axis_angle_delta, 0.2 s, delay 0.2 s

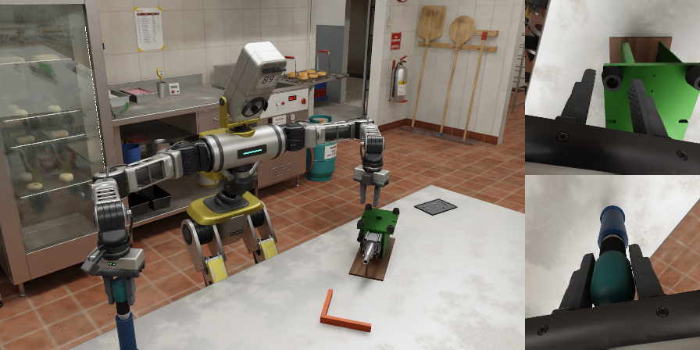R 442 -579 164, -1 0 -100, -65 -76 0, 35. L 353 327 139, 0 0 -100, 94 33 0, 36. Base. Camera 1355 -812 798, -77 53 -35, 57 82 -1

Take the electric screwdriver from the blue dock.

right position: 0.1 0.0 6.3; rotation: -0.24 -0.96 -0.14 0.1; gripper: 2.5
left position: 0.0 0.0 2.9
base: 0.0 0.0 0.0
